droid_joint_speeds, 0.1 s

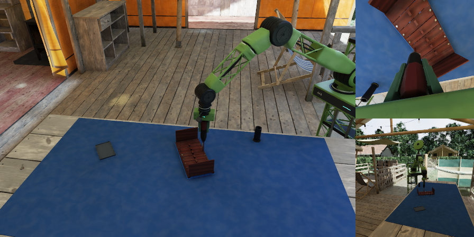R joints 4 57 75 0 48 120, 1036 -71 168, 1 0 -100, 83 -56 0, 34. Torso joints 727. Base. Camera 1644 1026 1097, -32 -77 -56, -92 40 -3

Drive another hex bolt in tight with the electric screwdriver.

[-0.01, 0.02, -0.01, 0.00, 0.00, 0.01, 0.99, -0.001, 0.000, 0.000, 0.00]
